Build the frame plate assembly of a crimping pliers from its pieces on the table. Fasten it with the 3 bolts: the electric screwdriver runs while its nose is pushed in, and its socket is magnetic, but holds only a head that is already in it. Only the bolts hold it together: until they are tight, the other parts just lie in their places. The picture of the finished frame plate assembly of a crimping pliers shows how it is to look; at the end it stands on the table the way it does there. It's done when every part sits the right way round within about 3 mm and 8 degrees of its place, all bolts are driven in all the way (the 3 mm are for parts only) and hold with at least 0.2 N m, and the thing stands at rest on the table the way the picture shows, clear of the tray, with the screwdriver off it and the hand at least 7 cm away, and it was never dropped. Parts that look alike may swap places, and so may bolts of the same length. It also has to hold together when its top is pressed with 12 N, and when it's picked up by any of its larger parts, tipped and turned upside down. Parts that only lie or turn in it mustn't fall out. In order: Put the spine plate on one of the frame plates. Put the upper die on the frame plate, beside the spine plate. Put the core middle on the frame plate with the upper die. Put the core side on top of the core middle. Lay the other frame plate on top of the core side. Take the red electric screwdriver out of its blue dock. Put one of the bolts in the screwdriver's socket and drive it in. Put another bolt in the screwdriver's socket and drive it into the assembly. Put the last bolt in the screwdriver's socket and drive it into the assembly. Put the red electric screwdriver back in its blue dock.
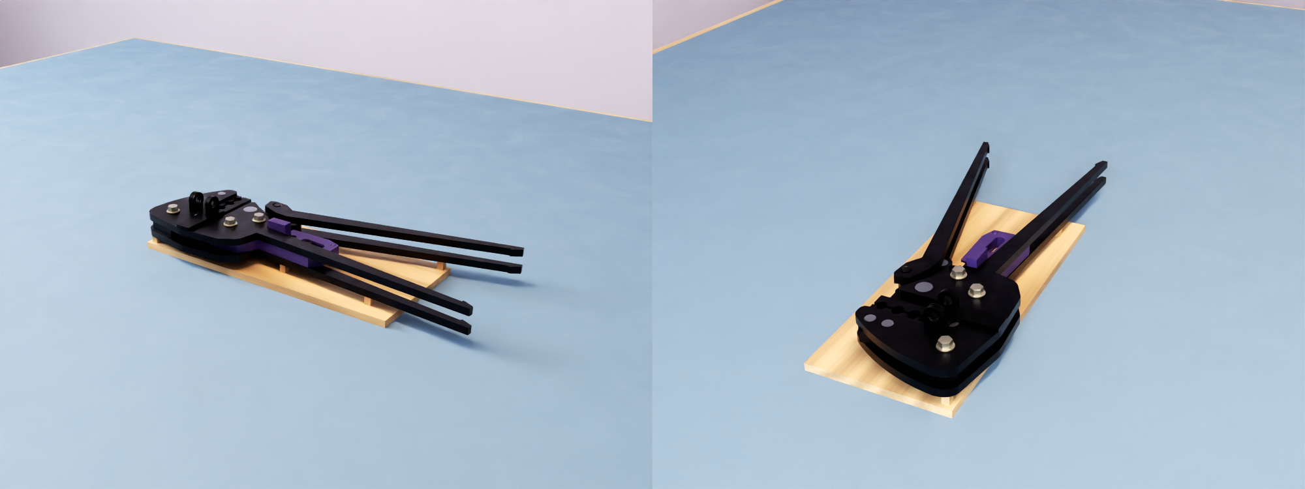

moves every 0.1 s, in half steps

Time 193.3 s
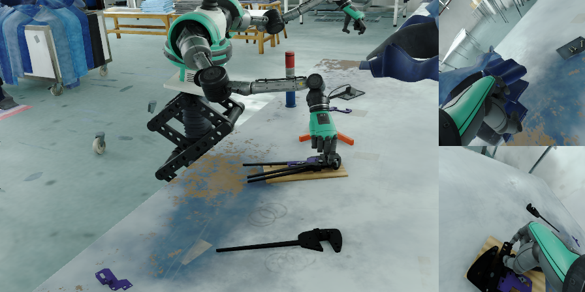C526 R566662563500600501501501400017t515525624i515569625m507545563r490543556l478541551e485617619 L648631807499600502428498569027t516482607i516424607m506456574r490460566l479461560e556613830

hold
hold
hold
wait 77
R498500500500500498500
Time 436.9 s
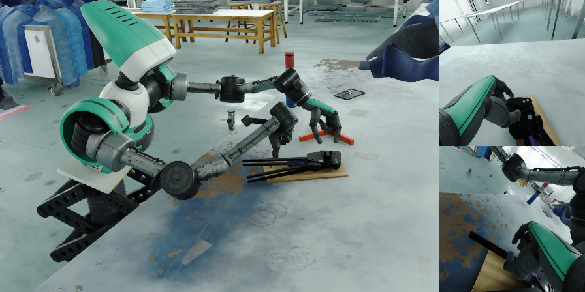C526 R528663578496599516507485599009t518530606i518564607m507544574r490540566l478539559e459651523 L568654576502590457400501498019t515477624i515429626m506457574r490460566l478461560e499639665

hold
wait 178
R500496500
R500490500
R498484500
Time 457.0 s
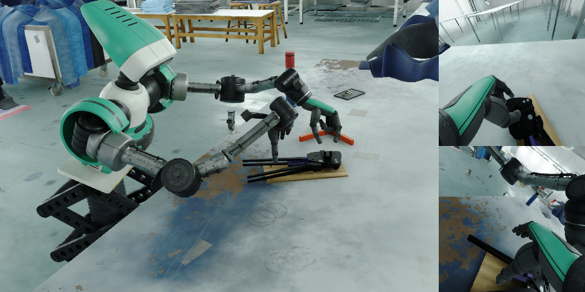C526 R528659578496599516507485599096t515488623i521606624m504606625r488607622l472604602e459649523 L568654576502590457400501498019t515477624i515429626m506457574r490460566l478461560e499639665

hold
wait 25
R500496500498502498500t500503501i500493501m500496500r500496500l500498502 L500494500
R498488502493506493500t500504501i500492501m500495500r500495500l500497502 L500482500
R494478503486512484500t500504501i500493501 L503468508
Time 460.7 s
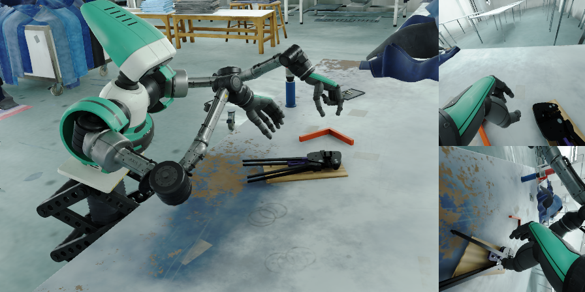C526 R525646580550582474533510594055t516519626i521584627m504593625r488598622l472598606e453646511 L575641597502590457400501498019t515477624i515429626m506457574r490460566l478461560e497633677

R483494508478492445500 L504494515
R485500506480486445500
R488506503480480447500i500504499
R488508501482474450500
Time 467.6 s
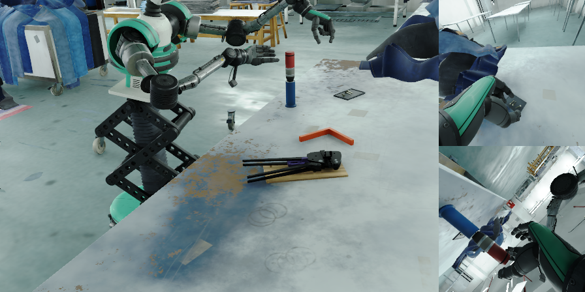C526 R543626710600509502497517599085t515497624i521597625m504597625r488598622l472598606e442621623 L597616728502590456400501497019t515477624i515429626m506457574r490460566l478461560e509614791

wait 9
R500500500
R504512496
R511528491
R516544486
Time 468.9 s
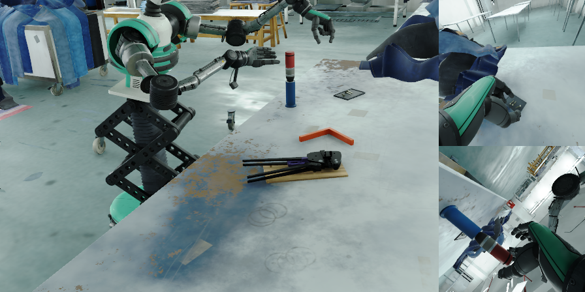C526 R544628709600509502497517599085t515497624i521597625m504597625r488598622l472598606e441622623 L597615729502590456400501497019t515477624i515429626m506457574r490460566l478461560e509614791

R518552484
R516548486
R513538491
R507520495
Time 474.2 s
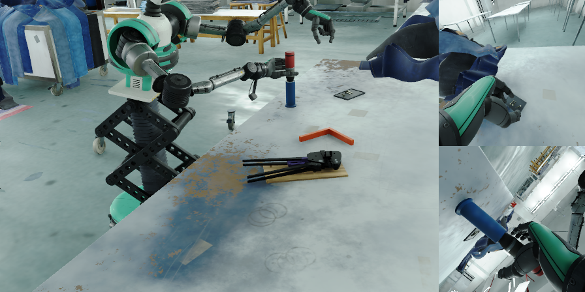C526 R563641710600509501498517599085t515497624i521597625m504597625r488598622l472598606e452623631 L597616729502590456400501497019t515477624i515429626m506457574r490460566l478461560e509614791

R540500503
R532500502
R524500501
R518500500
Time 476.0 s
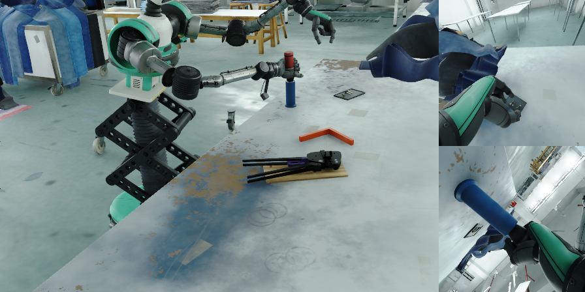C526 R573641710600508501498517599000t534557608i520538578m505539579r490535576l478533573e459619636 L598616729502590456400501497019t515477624i515429626m506457574r490460566l478461560e509614791

Rt501506495i500504484m500501485r500503481l500505480
Rt500507495i500505483m501502484r500504480l500505480
R496492504t501504497i501508481m501503483r500506479l500507479
R503480506t500504497i501509480m500504482r500507478l500509478
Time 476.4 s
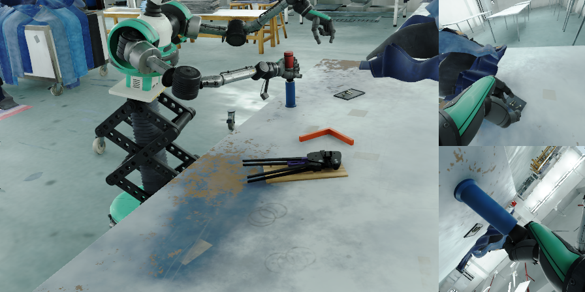C526 R574641710600508501498517599000t535560605i520537577m506537577r491534574l479532572e459619636 L598616729502590456400501497019t515477624i515429626m506457574r490460566l478461560e509614791

R505460507t500505496i501510481m500504481r499508477l500509478
R502440504t499506496i500509480m500506480r499509477l500509477
R500432502500498502500t499506496m500506480r499507478l499511478
R498430502t499507496r499508478l499511476
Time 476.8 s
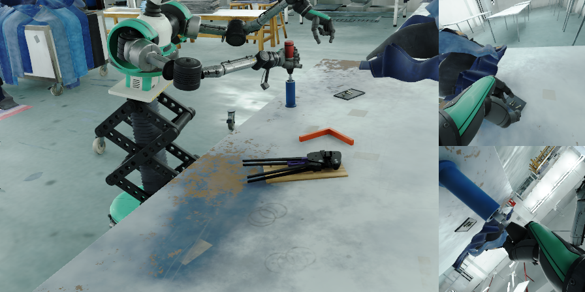C526 R574629711600508502497517599000t535562603i520536576m506536576r491532573l479531572e461611635 L597616728502590456400501497019t515477624i515429626m506457574r490460566l478461560e509614791

R500430502m500506479r499508477l499511477
R498432502t498507496l499511475
R498432502t498508495i500510480r499508476l499511476
R498432502m499506479l499511475
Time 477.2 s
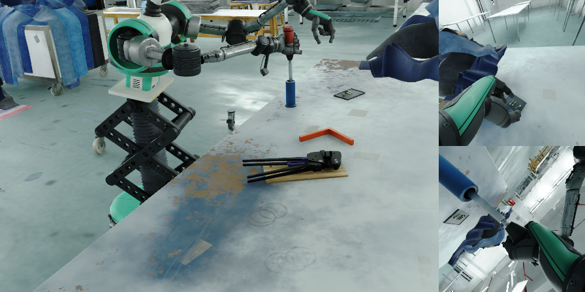C526 R574615711600508502497517599000t535563603i520536575m506535575r491531573l479530571e462599633 L597616728502590456400501497019t515477624i515429626m506457574r490460566l478461560e509614791

R498440502t498509494m499507478r499508476
R498450500i500510479
R498466500t498509494m499507478r499509476
Rm499507477r499509475l499512475
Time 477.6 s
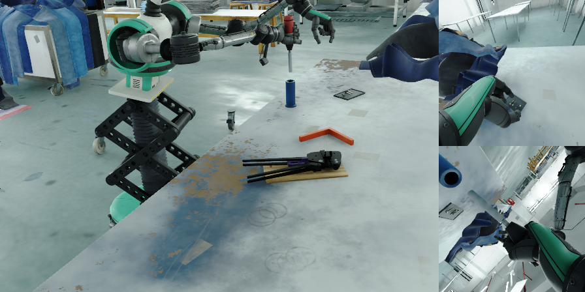C526 R574606711600508502497517599000t535564602i520536575m505534575r491530572l479529570e462589633 L597616729502590456400501497019t515477624i515429626m506457574r490460566l478461560e509614791

R498496500500500502500t498510494i500509479
hold
Ri500509478m499507477r499509475l499512475
Rt498510493m499507476
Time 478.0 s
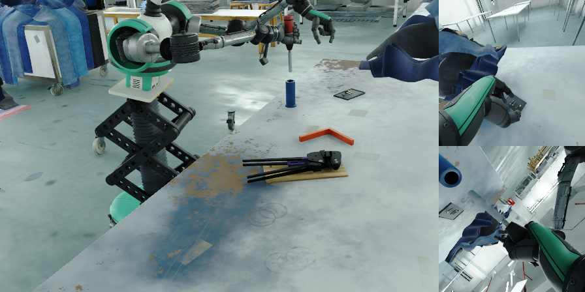C526 R574606711600509502497517599000t535564603i520535575m505534575r491530572l480528570e462588633 L597616728502590456400501497019t515477624i515429626m506457574r490460566l478461560e509614791

Rt497511493l499512474
Ri500509478
R498498502t497511493i500509477r499510475
hold
Rt497512492
hold
Rt497512491
hold
hold
Rt497512491
Rl498513475
hold
Rt497513492
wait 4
Rt497513490
Rl498513475
hold
hold
Rt496513491
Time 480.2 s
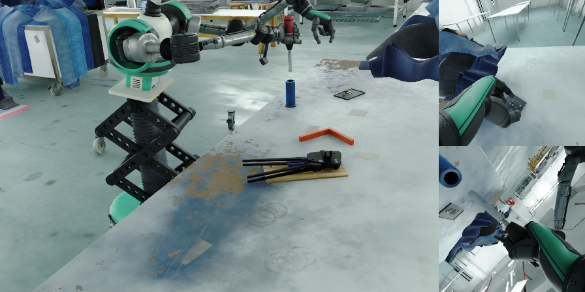C526 R574606711600509502497517599000t535565602i520535575m505533574r491529572l479527569e462588633 L597616728502590456400501497019t515477624i515429626m506457574r490460566l478461560e509614791

hold
hold
Rl497513475
hold
Ri499510477
Rt497512491
Rl498513475
hold
Rt498512491
hold
Rt498512492
hold
Ri500510477
Rt498511492
hold
hold
hold
hold
hold
hold
hold
hold
hold
Rt498510493r498510475
hold
hold
hold
hold
Rr499510475
Rt497510494
Rl499513475
Ri501510477
hold
Rt498510493l498513475
hold
hold
hold
Ri500510477
hold
hold
Rt498510494
hold
hold
Rt497510494
hold
hold
Rl497513475
hold
hold
hold
Rl498513476
hold
Ri499510477
Rl498513475
hold
hold
Ri500510477
hold
hold
Rt498510493
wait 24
Rt497510494
hold
hold
hold
hold
hold
hold
hold
hold
hold
Ri501510477
hold
Rl498513476
hold
hold
Ri500510477 B501501499
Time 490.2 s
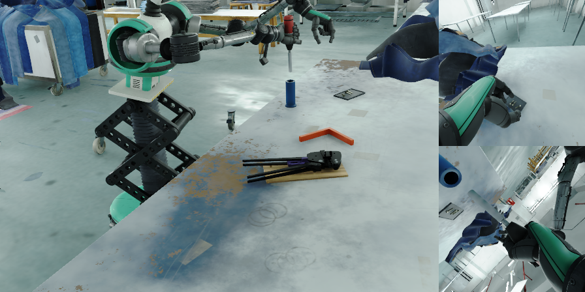C526 R574606711600509502497517599000t536564603i520535574m505533574r491529571l479527570e462588633 L597616728502590456400501497019t515477624i515429626m506457574r490460566l478461560e509614791

Rt498510493 B506504494
R498498502 B512507488
B518511482
B523515477
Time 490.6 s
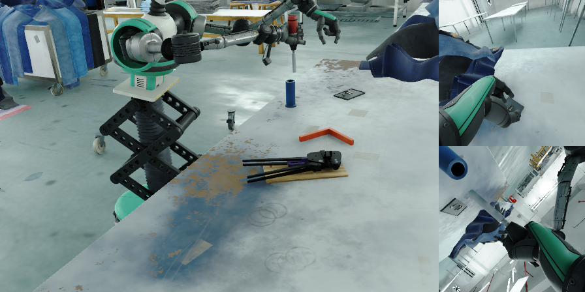C526 R577606707600509499500517599000t536565602i520534574m505533574r491529571l479527570e464589633 L602615724501590456400501500019t515477624i515429626m506457574r490460566l478461560e516614789

B527517472
B531519468
B533520466
B534521465
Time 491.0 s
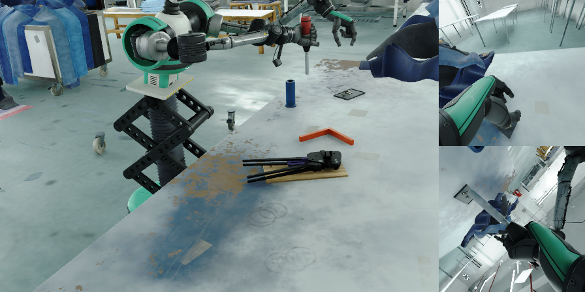C526 R590606694599509488510517598000t536565602i520534574m505533574r491529571l479527570e468588632 L616616708496590457401501510019t515477624i515429626m506457574r490460566l478461560e534614783

B534521465
Rt497509494 B533520467
B530518470
B526516474
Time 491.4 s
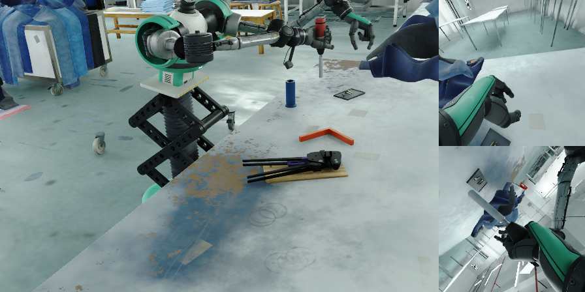C526 R600606681597509479519517597000t536565602i520534574m505533574r491529571l479527570e473588631 L627616692492590457402501520019t515477624i515429626m506457574r490460566l478461560e553614774

B521513478
B515510484
Rm498508476 B508506491
hold
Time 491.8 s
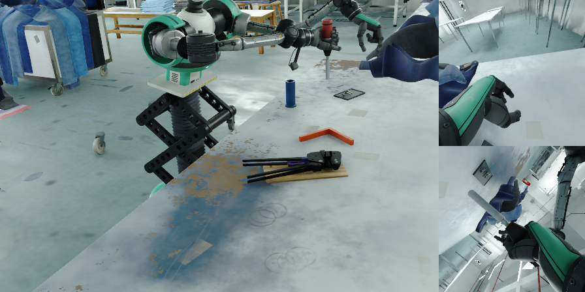C526 R604607675596509475523517596000t536565602i520534574m505533574r491529571l479527570e475588630 L631616686490590458403501524019t515477624i515429626m506457574r490460566l478461560e562614769

hold
hold
hold
hold
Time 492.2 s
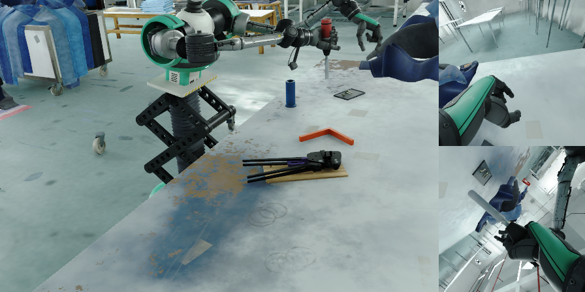C526 R604606675596509475523517596000t536565602i520534574m505533574r491529571l479527570e475588630 L631616686491590457403501524019t515477624i515429626m506457574r490460566l478461560e562614769

hold
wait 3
Rm499508476
hold
Lt500501501i500499500
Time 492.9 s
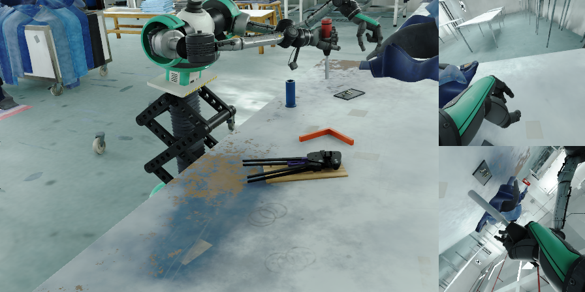C526 R604606675596509475523517596000t536565602i520534574m505533574r491529571l479527570e475588630 L631616686491590457403501524019t515477624i515429626m506457574r490460566l478461560e562614769

Lt499506502i499493501
Lt499517502i499481501
Ri499510477 Lt500527500i500472499
Lt500528497i500474497
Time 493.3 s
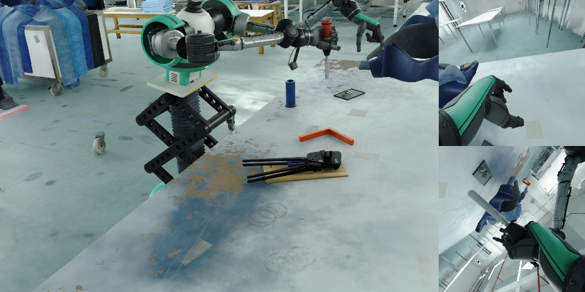C526 R604606675596509475523517596000t536565602i520534574m505533574r491529571l479527570e475588630 L631616686491590457403501524044t515493626i515410627m506457574r490460566l478461560e562614769

Lt501520497i501484497
Ri500510477 Lt500510498
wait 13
Rl497513475
hold
hold
L497506508502500498500
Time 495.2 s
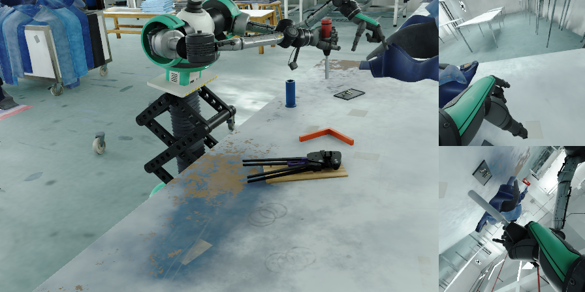C526 R604606675596509475523517596000t536565602i519534574m505533574r491529571l479527569e475588630 L631616686491590457403501524071t515512623i515395624m506457574r490460566l478461560e562614769

Rl498513475 L494516517504500498500t500495501i500501500
L490530533508500497500t500489501i499506501
Rt498509495 L487540547513500495500t500485501i499511502
L483554556517500496500t500487497i500515498
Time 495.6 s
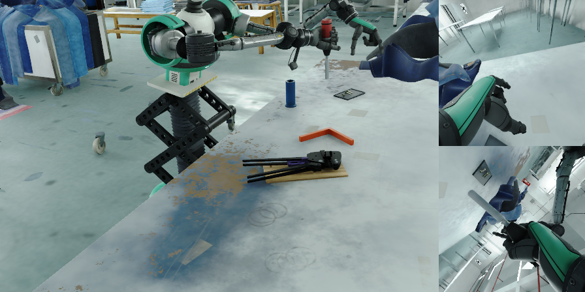C526 R604606675596509475523517596000t536565602i519534574m505533574r491529571l479527569e475588630 L629622692493593463403502523058t515502624i515401625m506457574r490460566l478461560e562619775

Rm500508477 L481560562519502496500t500489491i500513494
L479564564519502494500t501488483i500511488
L480564566519502494500t501491486i501511485
L480562566519500496500t501490491i502510489
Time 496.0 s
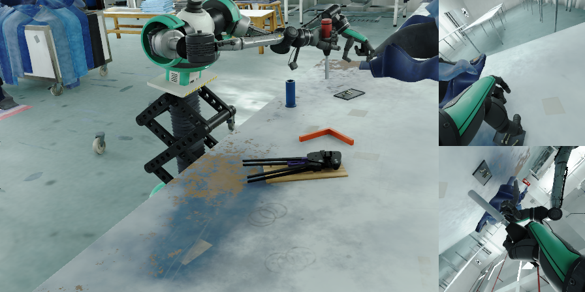C526 R604606675596509475523517596000t536564603i519534574m506533574r491529571l479527569e475588630 L625636706497597476403503525033t516486610i515419614m506457574r490460566l478461560e560627788

L478560568519500496500t501489496i502510494
Ri501510477m499508477 L478560568521502494500t501490499i501509499
Rt498510493 L480562568521502494500t501490500i501511500
L483564562519500496500t500494500i501512500e481508560
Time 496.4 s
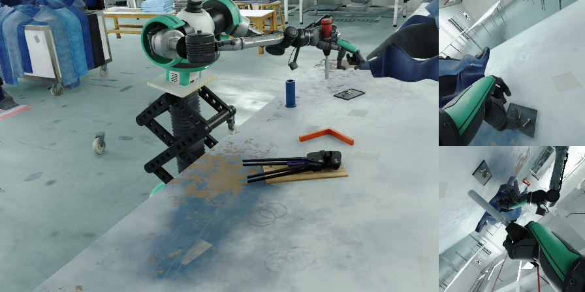C526 R604606675596509475523517596000t537564603i520534574m506533574r491529571l479527569e475588630 L621649721501599490403503525015t517474607i517432608m506457574r490460566l478461560e555632801

Rl498513476 L486562555515500496500t500496500i500505500
Ri500510477 L489558543512500497500t500495500i501505500
L493554527508500499500i500501500
Rm498508477 L496546514t500499498i501508497m500500499r500499499l501500499
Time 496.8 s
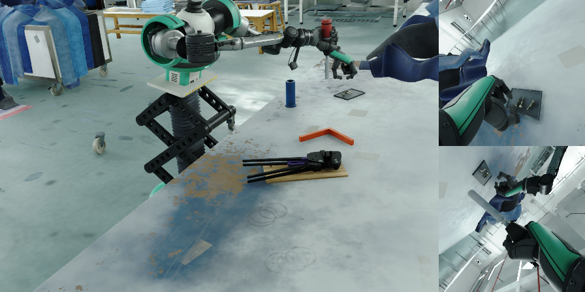C526 R604606675596509475523517596000t537565602i520534574m506533574r491529571l479527569e475588630 L619662731503600499403503526004t517468607i518439608m506457574r490460566l478461560e551634810

L497538506t501492494i503514492m500500497r500500497l501500497
L498524502t502485491i504518489m500500497
Lt502487494i502511494m500500497r500500497l500500497
Lt499503504i498490506m500500503r500500502l500500502
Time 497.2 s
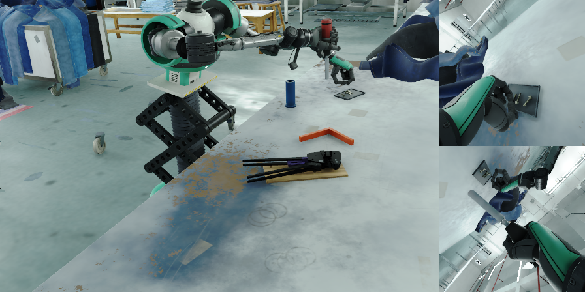C526 R604606675596509475523517596000t537565602i520534574m505533574r491529571l479527569e475588630 L619668731503600499403503526000t518461603i520450603m506457571r490460563l479461557e550635811

Li498491505m500500502r500500502l500500502
Rt497509494 Lm500500502
Rl499513476 Li499497501m500500501r500500501l500500501
Lt500501500
hold
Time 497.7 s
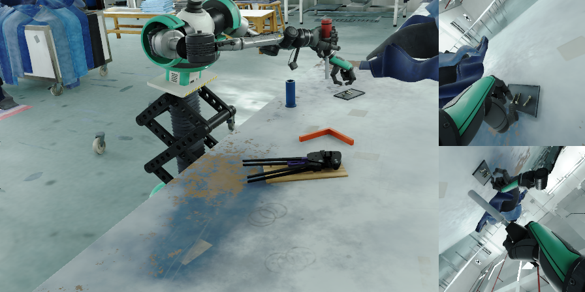C526 R604606675596509475523517596000t536564603i519534574m505533574r491529571l479527569e475588630 L619667731503600499403503526001t517465606i518441608m506457574r490460566l479461559e550635811

hold
Rl498513476
hold
hold
hold
hold
hold
Rl498513476
Rm499508477
Ri499510477
hold
hold
Ri500510477
hold
hold
hold
hold
Rt497509495
hold
hold
hold
hold
hold
hold
hold
hold
hold
Rt498510494
Rl497513476
hold
hold
hold
Rl498513476
hold
Rt498510493i501510477
hold
hold
Rm500508477
Rl498513476
Ri500510477
hold
hold
Rm499508477
hold
hold
hold
hold
Rm498508477
hold
Rt497510494
hold
hold
hold
hold
hold
Rt497510493
hold
hold
hold
Rl499513477
hold
hold
hold
Rl498513476
hold
Rt497509494m499508477
hold
Rt497509495l498513477
hold
hold
Ri499510477
hold
hold
Ri500510477
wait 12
Ri501510477
Rt498510493
hold
hold
hold
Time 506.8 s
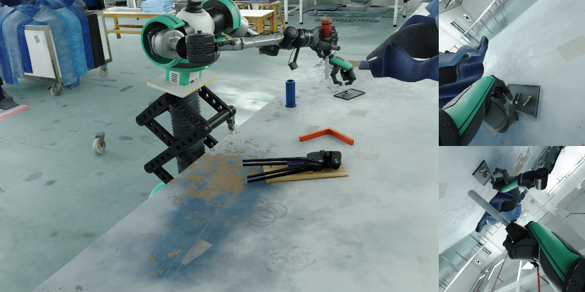C526 R604606675596509475523517596000t537565602i520534574m505533574r491529571l479527570e475588630 L619667731503600499403503526001t517465606i518441608m506457574r490460566l479461559e550635811

L497506494500496498500
L492514483500492498500
L489524475500488500500
Rt497509494 L491530473500488500500
